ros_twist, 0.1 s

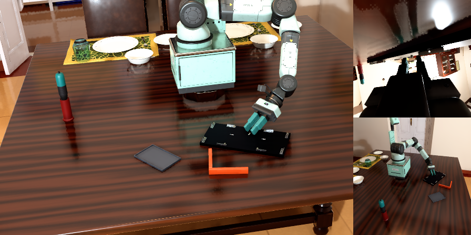R 415 104 32, 44 -75 -50, 87 50 0, 24. Camera 1885 -324 947, -87 9 -49, 14 99 -6

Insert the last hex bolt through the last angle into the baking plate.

twist: {linear: {x: -0.002, y: 0.000, z: -0.011}, angular: {x: -0.50, y: -0.26, z: 0.00}}
gripper: {position: 0.024}
